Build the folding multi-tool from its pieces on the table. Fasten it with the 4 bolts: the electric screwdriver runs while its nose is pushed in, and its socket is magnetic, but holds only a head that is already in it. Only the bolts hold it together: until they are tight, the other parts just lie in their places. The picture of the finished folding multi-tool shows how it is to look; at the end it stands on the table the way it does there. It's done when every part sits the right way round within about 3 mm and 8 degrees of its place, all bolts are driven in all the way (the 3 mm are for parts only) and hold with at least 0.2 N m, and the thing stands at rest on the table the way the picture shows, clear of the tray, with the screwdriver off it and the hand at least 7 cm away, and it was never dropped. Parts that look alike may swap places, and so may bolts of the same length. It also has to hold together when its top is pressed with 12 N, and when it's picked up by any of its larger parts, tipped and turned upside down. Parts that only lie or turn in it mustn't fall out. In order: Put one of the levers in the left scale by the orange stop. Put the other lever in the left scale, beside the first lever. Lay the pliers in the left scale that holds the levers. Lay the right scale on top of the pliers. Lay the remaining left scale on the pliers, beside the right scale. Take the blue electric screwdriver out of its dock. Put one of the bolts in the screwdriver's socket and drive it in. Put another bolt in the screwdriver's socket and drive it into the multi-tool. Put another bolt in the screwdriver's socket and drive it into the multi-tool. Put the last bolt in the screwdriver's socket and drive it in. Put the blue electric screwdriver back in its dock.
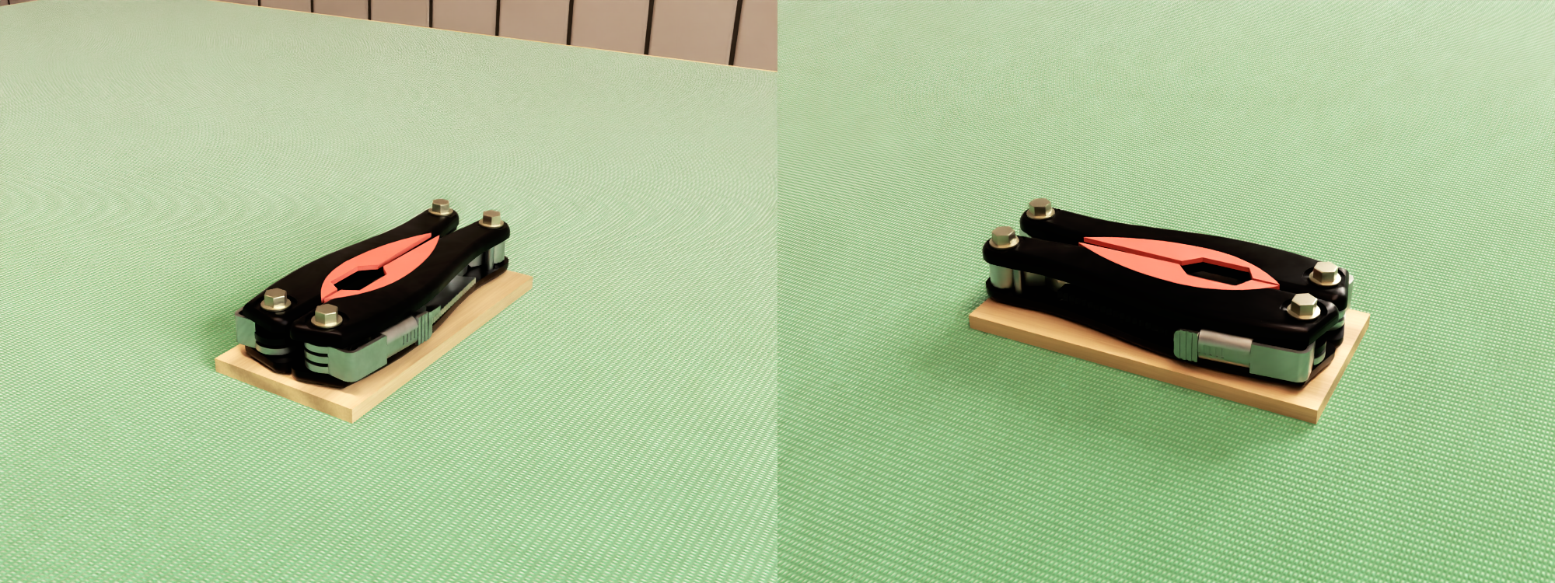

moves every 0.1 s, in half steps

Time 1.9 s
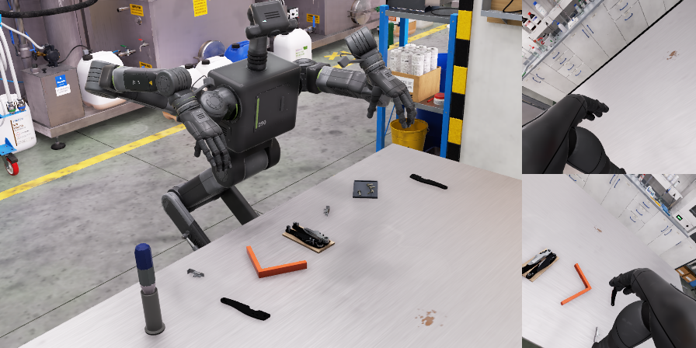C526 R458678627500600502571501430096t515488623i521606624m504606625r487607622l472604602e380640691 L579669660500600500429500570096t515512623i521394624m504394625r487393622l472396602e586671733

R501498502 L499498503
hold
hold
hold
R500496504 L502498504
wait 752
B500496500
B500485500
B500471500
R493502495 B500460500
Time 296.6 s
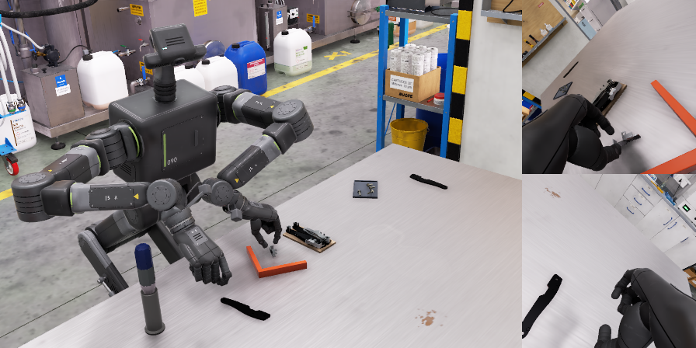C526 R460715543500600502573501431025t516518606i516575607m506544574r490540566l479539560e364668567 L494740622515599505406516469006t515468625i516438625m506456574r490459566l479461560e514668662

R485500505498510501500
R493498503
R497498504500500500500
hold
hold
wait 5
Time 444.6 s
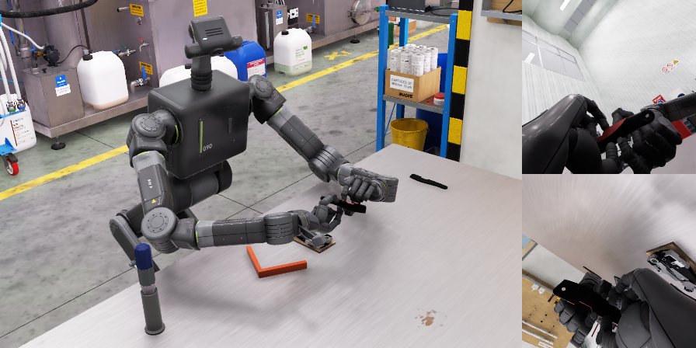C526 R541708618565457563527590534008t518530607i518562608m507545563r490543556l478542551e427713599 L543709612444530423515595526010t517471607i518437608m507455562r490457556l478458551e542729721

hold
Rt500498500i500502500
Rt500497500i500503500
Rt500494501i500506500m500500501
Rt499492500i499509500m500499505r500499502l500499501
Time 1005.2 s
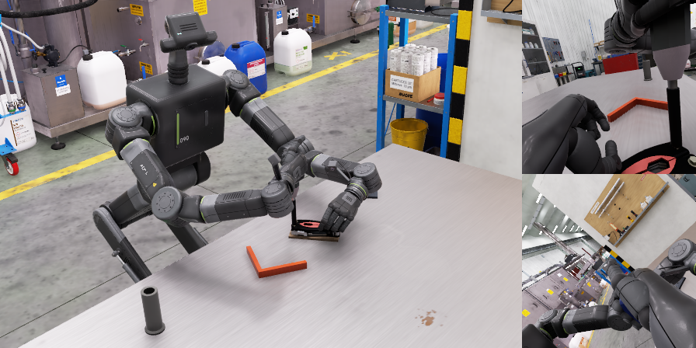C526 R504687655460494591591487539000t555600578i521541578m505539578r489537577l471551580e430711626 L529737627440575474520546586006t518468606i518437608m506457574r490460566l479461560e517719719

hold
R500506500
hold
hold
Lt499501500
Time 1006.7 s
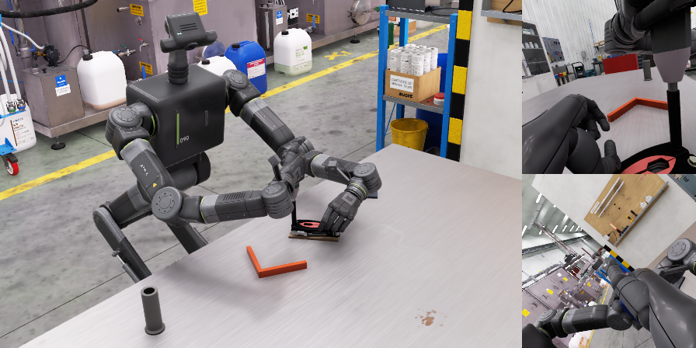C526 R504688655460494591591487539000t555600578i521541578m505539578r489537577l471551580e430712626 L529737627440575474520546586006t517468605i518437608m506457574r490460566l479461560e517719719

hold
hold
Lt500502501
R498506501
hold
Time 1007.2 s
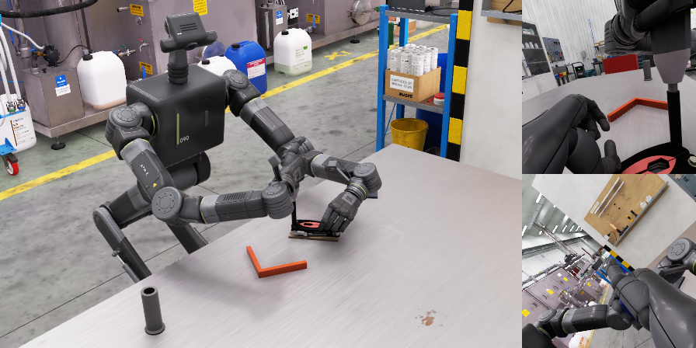C526 R504688655460494591591487539000t555600578i521541578m505539578r489537577l471551580e430712626 L529737627440575474520546586006t517468605i518437608m506457574r490460566l479461560e517719719

hold
R500504500m500501497
hold
R500506500i500500498r499500497 Lt499502500
hold
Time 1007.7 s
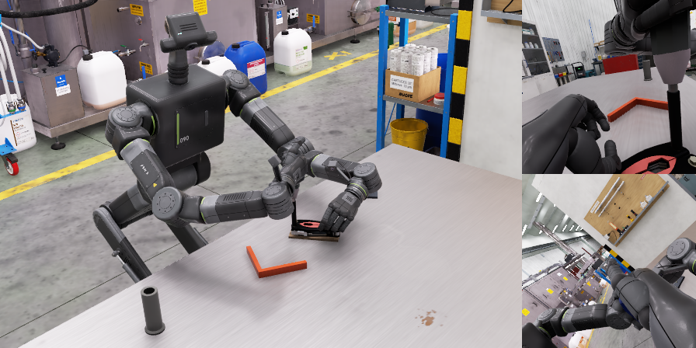C526 R504688655459494591591487540000t555600578i521541577m505539576r489537575l471551580e430712626 L529737627440575474520546586006t517468605i518438608m506456574r490460566l479461560e517719719

hold
Lt500503501
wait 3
R498506501 Lt499503501
hold
hold
R501506502 Lt499504501
hold
Lt499504501
Lt499505502
Lt499506502
Lt499504501
Lt498506502
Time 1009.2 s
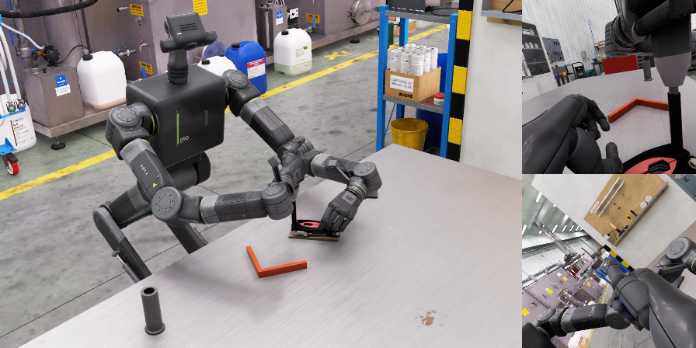C526 R504689655460494591591487539000t555600578i521541577m505539576r489537575l471551580e430712626 L529736627440575474521546586010t518472606i518438608m506456574r490460566l479461560e517718719

Lt499504500
hold
Re579574622 Lt499504500
Lt498505501
Lt498505501
Rr500501497
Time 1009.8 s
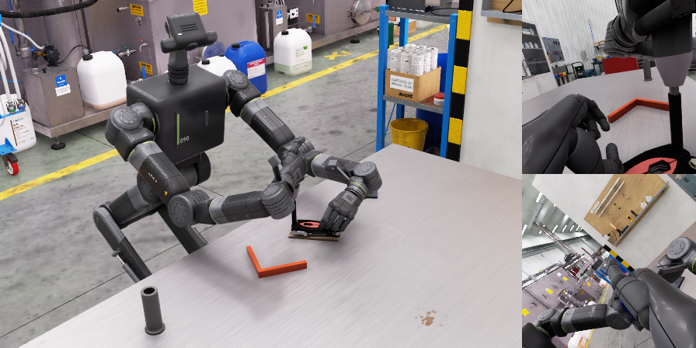C526 R504689655460494591591488539000t555600578i521541576m505538576r489536575l471550580e439720640 L529736627440575474521546586011t518473605i518438608m506456574r490460566l479461560e517719719

hold
Rm500501497r500501497
Ri500500498
hold
hold
hold
Lt499504501
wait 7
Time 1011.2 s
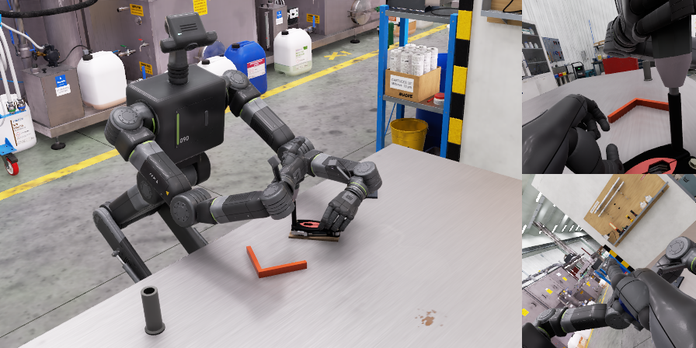C526 R504689655460494591591487539000t555600578i521540576m505538576r489536575l471551580e440721641 L529736627440575474521546586012t518474606i518438608m506456574r490460566l479461560e517718719

R500504500 Lt499504501
R500500500e494500496
R498496501
R498492501e490498489 Lt500504500
R499490503
R496486502e490494489
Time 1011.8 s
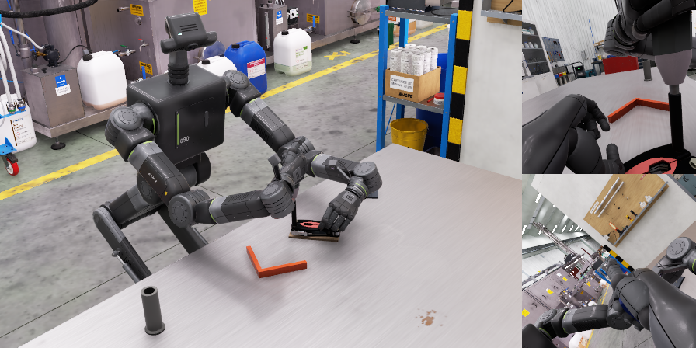C526 R504688655460494591591488539000t555600578i521540576m505538576r489536575l471551580e439720639 L529736627440575474521546586012t519474605i518438608m506456574r490460566l479461560e517719719

R495480504
R497474504e493486486
R499476503
R502476499e497482484
R502480499500500500500 L497498504
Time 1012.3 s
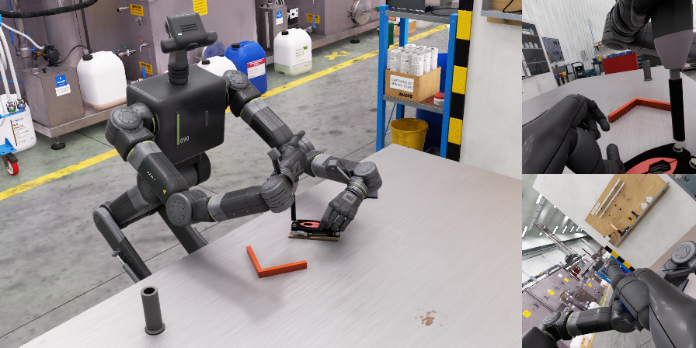C526 R504683655460493591591488539000t555600578i521540576m505538576r489536575l471551580e438718636 L529736627440575474521546586012t519474605i518438608m506456574r490460566l479461560e517719719

R499480498e496484487 L497488504t498503501
R497484499 L497476504
R496490502 L497464504t499498501
L495466503t500493501
L496472502t500492500
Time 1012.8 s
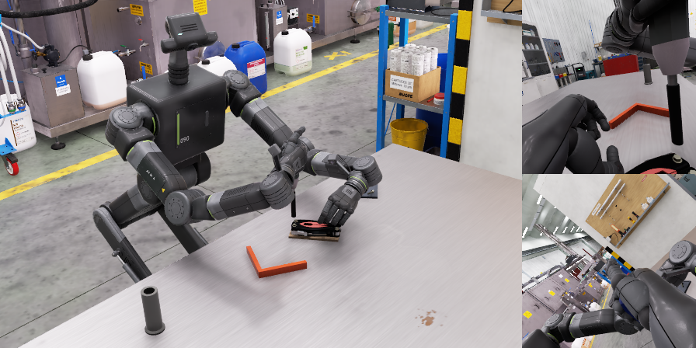C526 R504680655460492591591488539000t555600578i521540576m505538576r489536575l471551580e437716635 L529731627440575474520547586013t517475606i518438608m506456574r490460566l479461560e518719719

L498484501t500495501
L499490503t500497500
hold
hold
hold
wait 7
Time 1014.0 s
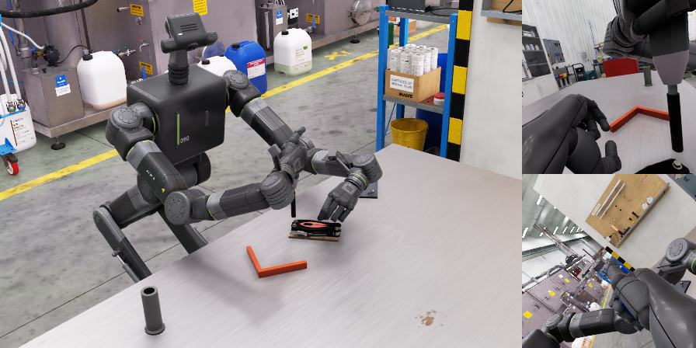C526 R504680654460492591591488539000t555600578i521540576m505538576r489536575l471551580e437716635 L529729627439575474520547586006t517468607i518438608m506456574r490460566l479461560e518718719

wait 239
L497498504
L498496510499504498500
L497492521498510496500
L495488536497518493500
L492486548495526489500
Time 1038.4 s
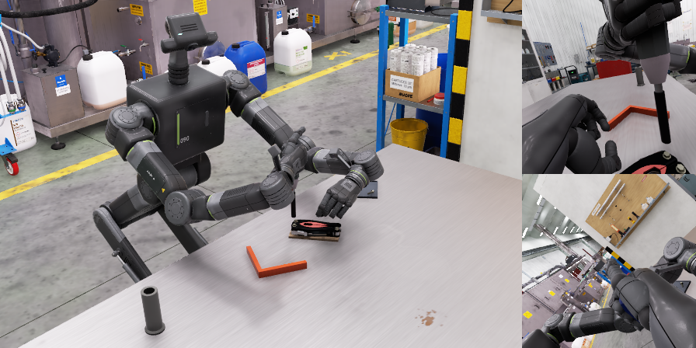C526 R504680654460492591591488539000t555600578i521540576m505538576r489536575l471551580e437716635 L528728632440577478529547583006t517468607i518438608m506456574r490460566l479461560e519718720

L491482560491532486500e524488517
L494478565491536486500e534480526
L497478568491538486500e540474527
L502482568492538484500e542470527
L511484568492538484500
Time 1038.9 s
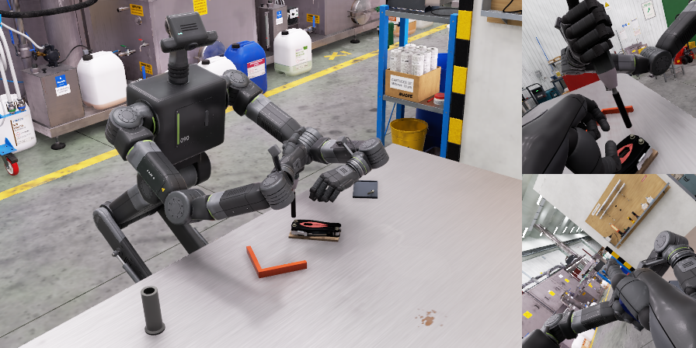C526 R504680654460492591591488539000t555600578i521540576m505538576r489536575l471551580e437716635 L528724649446583490559547566006t517468607i518438608m506456574r490460566l479461560e526715727

L516488570491538486500e531470518
L517490572491538486500e533470522
L519494571493538486500e535466527
L521496567492538484500e532460525
L524502564493538486500e527462520
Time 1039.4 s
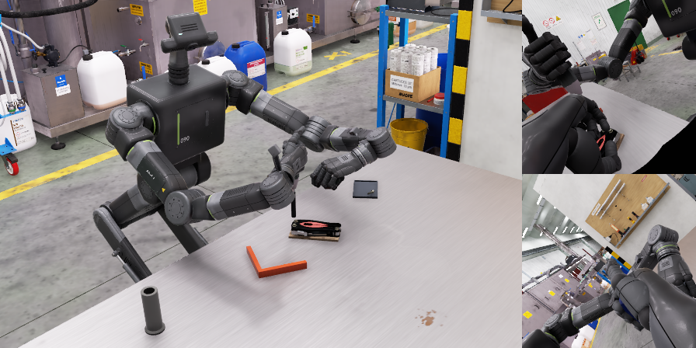C526 R504680655460492591591488539000t555600578i521540576m505538576r489536575l471551580e437716635 L533724667456590500583541539006t517468607i518438608m506456574r490460566l479461560e535708734

L526502563490538485500e528456522
L529504561490538485500e534444528
L534506561492538484500e534426530
L538510560493536486500e529422524
L539512554493536486500e521422512
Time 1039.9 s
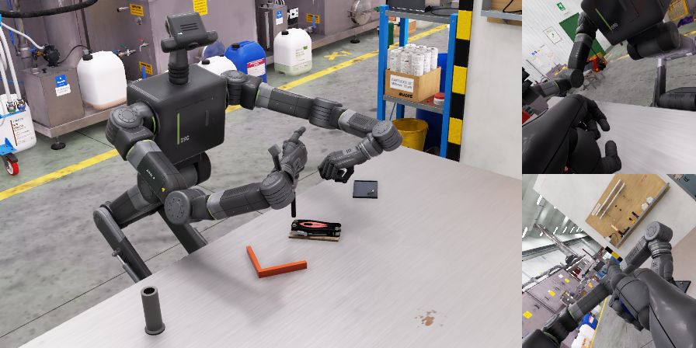C526 R504680655460492591591488539000t555600578i521540576m505538576r489536575l471551580e437716635 L542726682469595505595531507006t517468607i518438608m506456574r490460566l479461560e543693742

L542514551493538486500e514426502
L542518546492538484500e505434493
L546520545492538484500e501446488
L549522541492536484500e497458484
L551528537492538484500e494474478
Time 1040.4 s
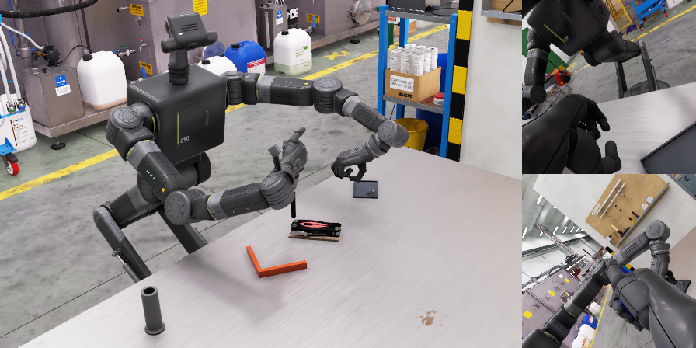C526 R504681655460492591591488539000t555600578i521540576m505538576r489536575l471551580e437716635 L555732694483598506595518474006t517468607i518438608m506456574r490460566l479461560e545678742

L556528529490538485500
L554530521492538484500e487500464
L553534514492536484500
L550534512493534486500
L537534509495528489500
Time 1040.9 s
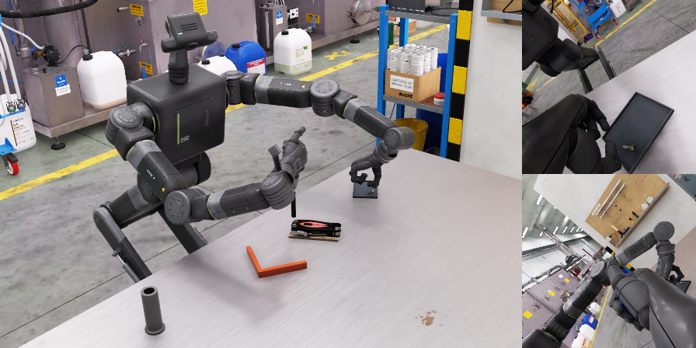C526 R504680655460492591591488539000t555600578i521540576m505538576r489536575l471551580e437716635 L570741698497600502583504445006t517468607i518438608m506456574r490460566l479461560e542677736

L525526506496520491500
L512518503497512493500
L504510503
hold
hold
L496498502
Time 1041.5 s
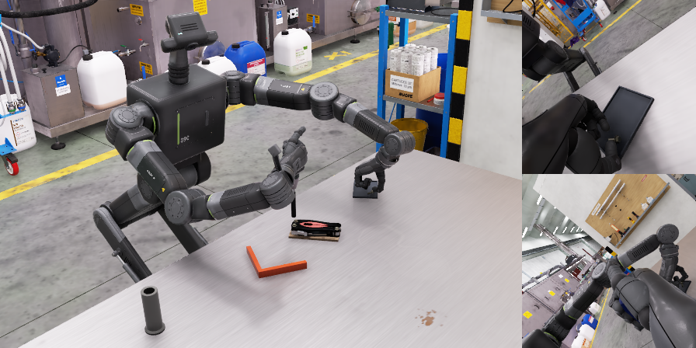C526 R504680655460492591591488539000t555600578i521540576m505538576r489536575l471551580e437716635 L574745699500600500579500439006t517468607i518438608m506456574r490460566l479461560e542680734

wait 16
L494500501500502500500
L491502500
L491506500500502500500
L492508502
L495508503
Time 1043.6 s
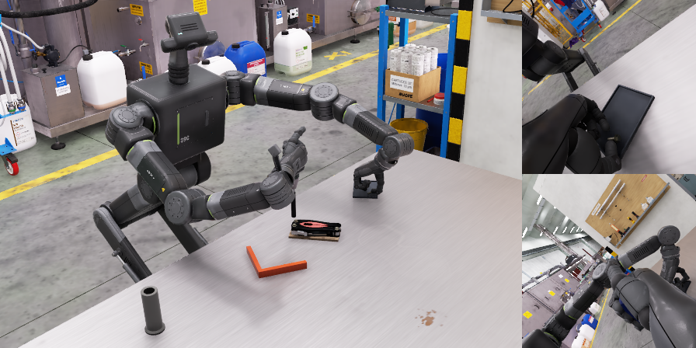C526 R504680655460492591591488539000t555600578i521540576m505538576r489536575l471551580e437716635 L573747698500600500578500438006t517468607i518438608m506456574r490460566l479461560e542680734

L495506504
hold
hold
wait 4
L496498502
L496500502t500499500i500503500
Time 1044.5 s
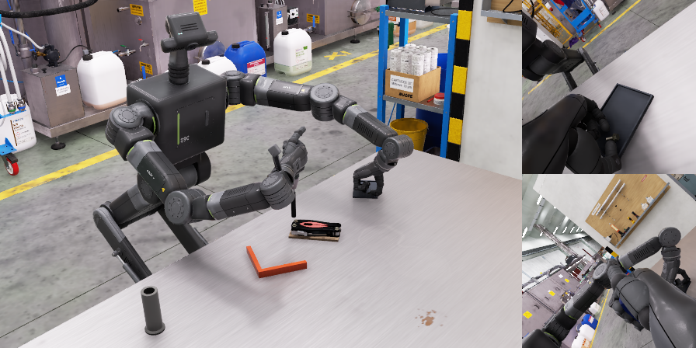C526 R504680655460492591591488539000t555600578i521540576m505538576r489536575l471551580e437716635 L572748699500600500578500438006t517468607i518438608m506456574r490460566l479461560e542681735

Lt500497500i500504500
Lt500496500
L496500500t500500499i500501499
Lt501498498i501503498m501500498r500500498l500500498
L496494502m501500497r500500497
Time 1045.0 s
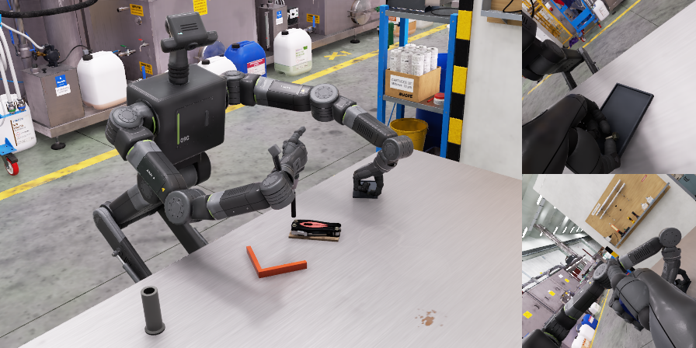C526 R504680655460492591591488539000t555600578i521540576m505538576r489536575l471551580e437716635 L572749699500600500578500438002t517466606i518441607m506456574r490460565l479461559e542681735

L498496501m500500497l500500497
L498504501t500499500m500500497r500500497l500500497
Lt500499500i500501500m500500497r500500497
L496494502m500500497l500499498
Lm500500497r500499498l500499498
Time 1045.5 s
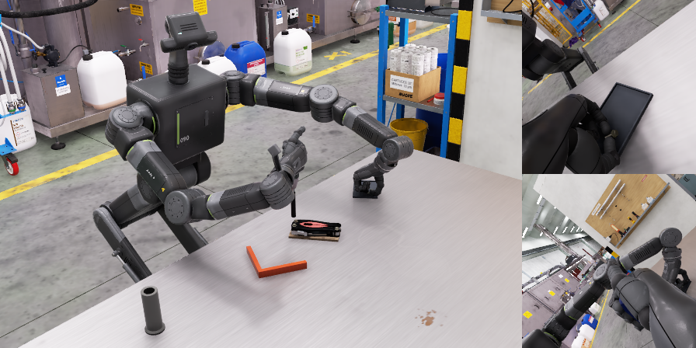C526 R504680655460492591591488539000t555600578i521540576m505538576r489536575l471551580e437716635 L572749699500600500578500438000t518464605i519444606m506456569r490460561l479460555e541682734

Lt500499500
Lm500499498r500499499
Lt500499500
Lt499501502i499497502m500500506r500503504l501502504
Lt499499502i499501502m500501508r500501507l500501506
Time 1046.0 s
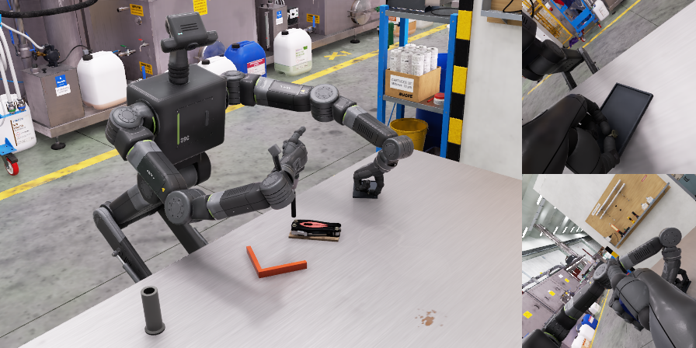C526 R504680655460492591591488539000t555600578i521540576m505538576r489536575l471551580e437716635 L573748699500600500578500438000t518463605i519444607m506456567r490459560l479460554e542681735

Lt499497501i500503501
Lt500495500
Lt500495500i500505500
L496500502t500499499i500502499
Lt501497497i501504497m500500498r500500498l500500498
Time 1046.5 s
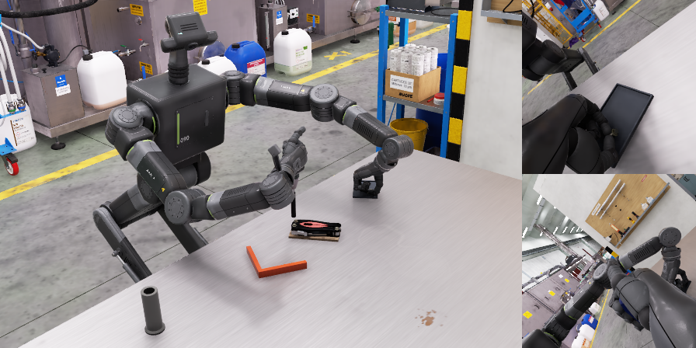C526 R504680655460492591591488539000t555600578i521540576m505538576r489536575l471551580e437716635 L573748699500600500578500438000t517460607i519446609m506457574r490460566l479461560e542681735

L496500502t501495496i501506496m500500497r500500497
L498498501m500500497l501500497
Lm500500497r500500497l501499497
Lm500500497r500500497
Lm500500497r500500497l500500498
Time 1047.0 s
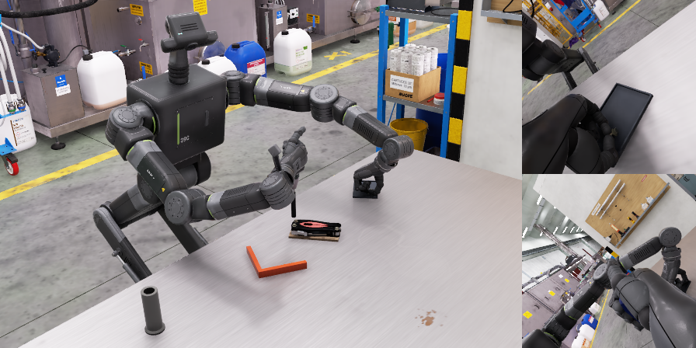C526 R504680655460492591591488539000t555600578i521540576m505538576r489536575l471551580e437716635 L573748699500600500578500438000t518460606i519446608m507457570r490460562l479460556e541681734

Lm500500497r500500497l500500498
Lm500500497l500500498
Lm500500497r500499497l500499498
Lm500500497l500499498
Lr500499498l500499498
Lm500499498r499499498
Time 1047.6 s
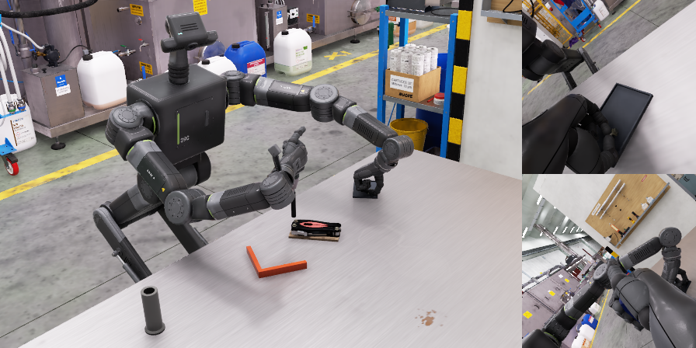C526 R504680655460492591591488539000t555600578i521540576m505538576r489536575l471551580e437716635 L573748699500600500578500438000t518460606i519446608m507456564r490459557l479459552e541681734

Ll500499499
Lr499499499
Lm500499499r500499499e497536504
hold
hold
hold
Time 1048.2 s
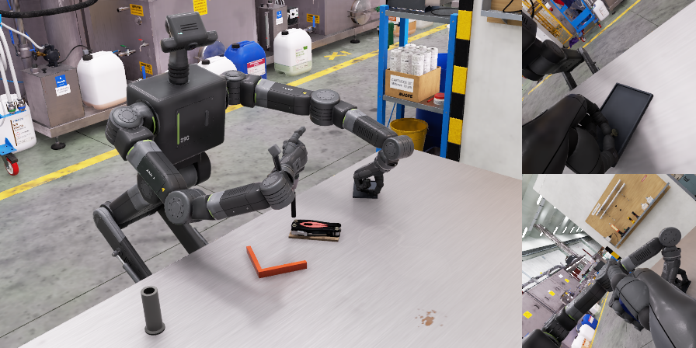C526 R504680655460492591591488539000t555600578i521540576m505538576r489536575l471551580e437716635 L573748699500600500578500438000t517460606i519446608m507455563r490457556l478458551e542686736

hold
hold
Li501506496
hold
hold
hold
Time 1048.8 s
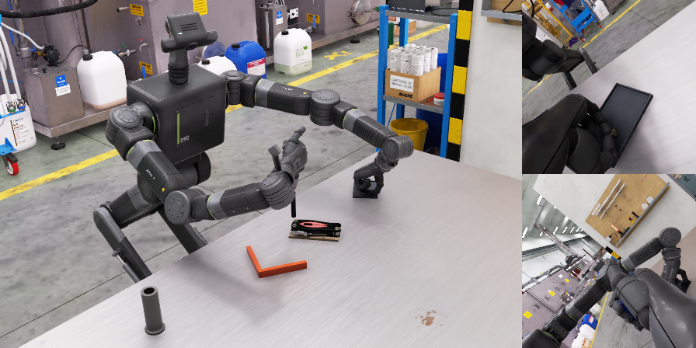C526 R504680655460492591591488539000t555600578i521540576m505538576r489536575l471551580e437716635 L573748699500600500578500438000t517460606i519446608m507455563r490457556l478458551e542686736

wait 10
Lt500496498
hold
hold
hold
Lt501496499
hold
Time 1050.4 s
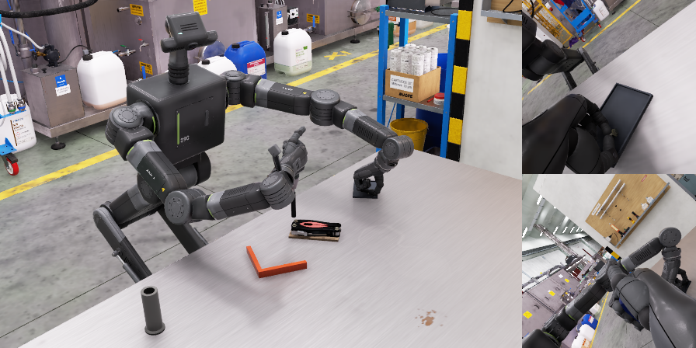C526 R504680655460492591591488539000t555600578i521540576m505538576r489536575l471551580e437716635 L573748699500600500578500438000t517460606i519446607m507455563r490457556l478458551e542686736

hold
hold
hold
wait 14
L496492500
L494484501
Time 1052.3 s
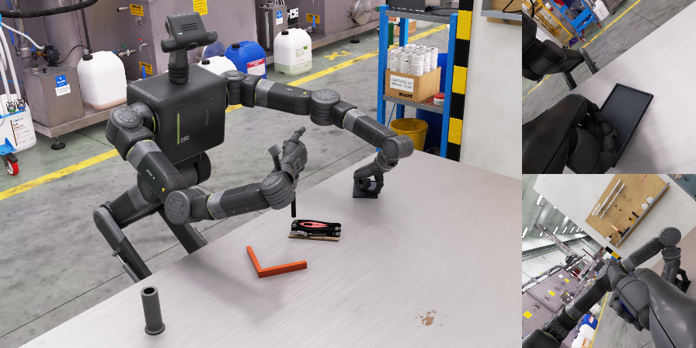C526 R504680655460492591591488539000t555600578i521540576m505538576r489536575l471551580e437716635 L573748699500600500578500438000t518460606i519446608m507455563r490457556l478458551e542686736

L490474503500494500500e506482508
L487468504500488500500
L478466504500480500500
L469468506500472500500
R494494505496500497500 L461470506500466500500
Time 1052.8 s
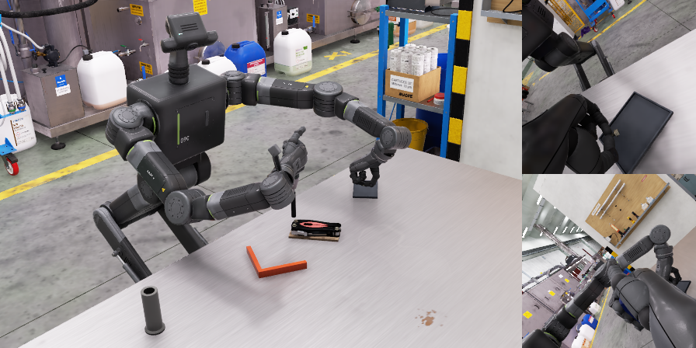C526 R504680655460492591591488539000t555600578i521540576m505538576r489536575l471551580e437716635 L568741699501600501587500451000t518460606i519446607m507455563r490457556l478458551e545681743

R489492510496498495500e495496494 L455476504500462500500
R479494521491496491500e487496486 L454482496498460501500
R471496532485494487500e480496481 L456486488498458501500
R462502549480492481500e472500478 L463488478500458500500
R454510562475488476500e469500477 L467492469500460500500
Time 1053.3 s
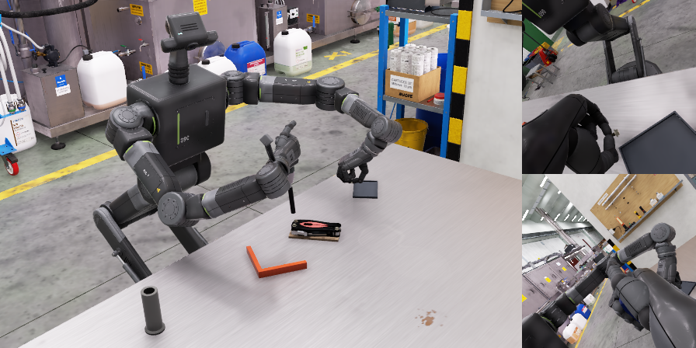C526 R498681663455507589588483545000t555600578i521540576m505538576r489536575l471551580e433716631 L558737696501600501599499485000t518460606i519446607m507455563r490457556l478458551e548681755

R454518571474488475500 L474494464498460501500
R459522571472488474500e481502489 L481494460498460501500e499498498
R466532572471488472500e485498487 L486496458500458500500
R471538569471486472500 L489500454500458500500
R478548566472486474500 L492506455500460500500i501506496
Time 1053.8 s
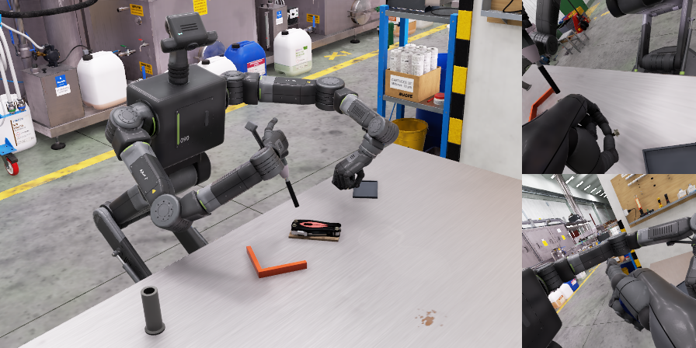C526 R489691680450537578577477560000t555600578i521540576m505538576r489536575l471551580e428718629 L554738685500600501598500521000t518460606i519446607m507455563r490457556l478458551e548681755

R483552561472488474500e503510510 L498506454497460499500
R490558554474488473500 L502504453497460499500
R496562546474488473500 L504506454499460498500
R506566539471488472500 L506508453500460500500
R515566531471488472500 L511508457500460500500e498502486
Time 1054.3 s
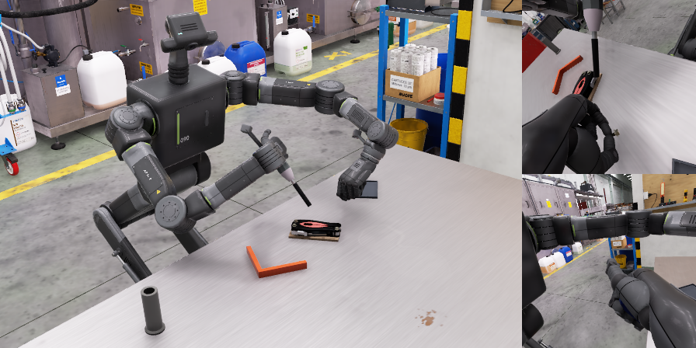C526 R489708692454564561564476573000t555600578i521540576m505538576r489536575l471551580e429721632 L556740673500600501584500554000t518460606i519446607m507455563r490457556l478458551e547683752

R524568522471488472500 L511508457497458499500
R528570513471488472500 L512508456499458498500
R534568501473488471500 L511510459499460498500
R539564493473488471500 L514510460499460498500
R541560485471488472500e520482506 L516512464499462498500
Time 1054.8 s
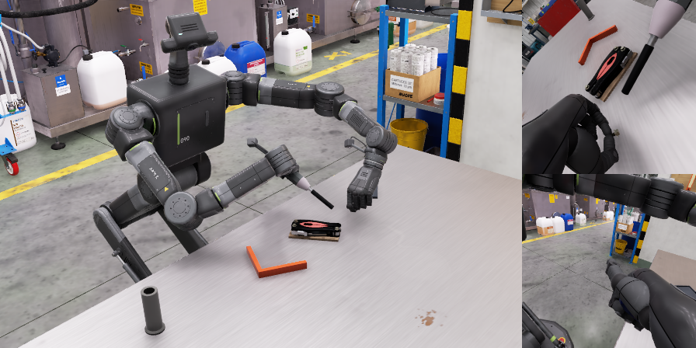C526 R498727693465585539550481584000t555600578i521540576m505538576r489536575l471551580e435721636 L560743662500600501560499580000t518460606i519446607m507455563r490457556l478458551e546684749

R542556482472488474500 L514514464499464498500
R541554480475490476500 L510516471499470498500t500496499
R535552481481492478500 L507518479499476498500
R526548485485494483500 L505518487498486501500
R514540493490496489500 L501516493500494500500
